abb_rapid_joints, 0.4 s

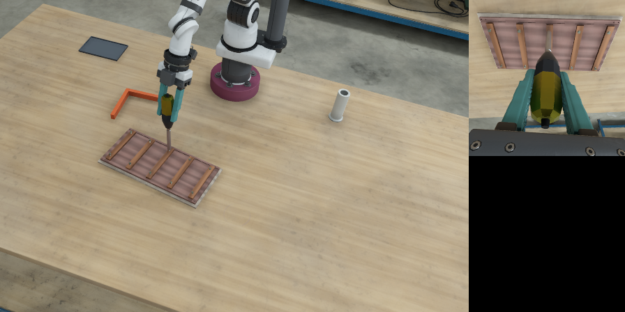R joints 12 13 121 -9 33 -7, 387 -80 933, 30 -7 -95, 22 98 0, 33. Camera 1196 291 1781, -65 -14 -75, -31 95 9
MoveAbsJ [11.6,13.0,120.6,-8.8,33.0,-6.8], vmax, fine, tool0;
g_MoveTo 33.3;

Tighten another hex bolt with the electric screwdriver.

MoveAbsJ [11.5,13.5,120.9,-8.8,32.1,-6.3], vmax, fine, tool0;
g_MoveTo 23.3;
